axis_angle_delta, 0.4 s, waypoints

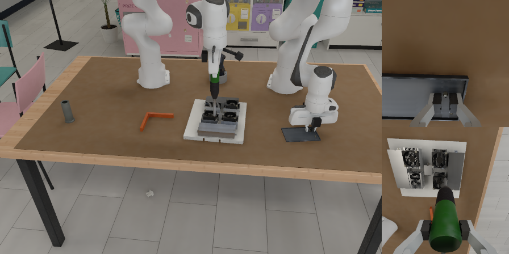R 483 18 299, 0 2 -100, 100 0 0, 37. L 452 438 19, 0 0 -100, -19 98 0, 10. Camera 1746 107 939, -80 -12 -59, -13 99 -3

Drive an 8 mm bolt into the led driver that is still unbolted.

right position: 0.0 0.0 0.1; rotation: -0.06 -1.00 0.00 0.2; gripper: 0.0
left position: 0.4 0.0 0.1; rotation: 0.01 -0.03 1.00 0.5
